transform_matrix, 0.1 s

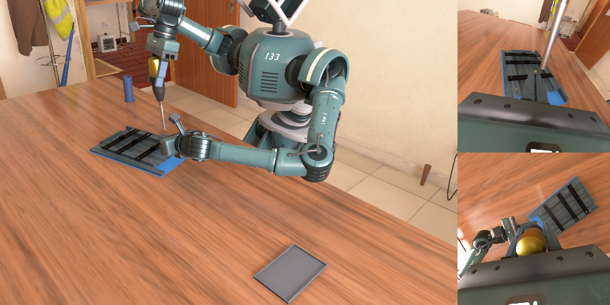R 464 -80 293, 29 -4 -96, -15 -99 0, 37. L 458 -68 108, -8 -96 -27, -100 8 1, 2. Base. Camera 1020 807 647, -60 -63 -50, -73 69 2
right matrix: 0.945 -0.148 0.293 0.464 -0.143 -0.989 -0.039 -0.080 0.295 -0.005 -0.955 0.293; gripper: 0.037
left matrix: -0.016 -0.997 -0.079 0.458 -0.267 0.080 -0.960 -0.068 0.964 0.006 -0.267 0.108; gripper: 0.002
base: 0.000 0.000 0.000

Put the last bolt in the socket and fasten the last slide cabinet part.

right matrix: 0.834 -0.482 0.271 0.462 -0.457 -0.876 -0.151 -0.082 0.310 0.002 -0.951 0.298; gripper: 0.000
left matrix: -0.016 -0.997 -0.079 0.459 -0.268 0.080 -0.960 -0.068 0.963 0.006 -0.268 0.107; gripper: 0.000
